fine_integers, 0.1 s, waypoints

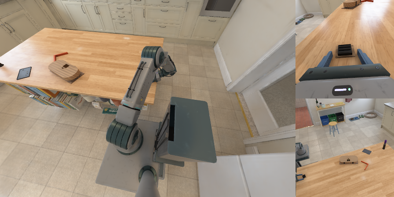R 48 -519 15, 88 20 -44, 22 -98 0, 81. Base. Head -80 58. Camera -65 82 667, 9 -52 -85, -99 -17 0
4835,-51871,1507,-25549,-2864,-15968,8080,0,0,0,-13975,10138

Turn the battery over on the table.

4842,-51921,1320,-25660,-2877,-15835,8080,-16,0,-10,-13953,10138
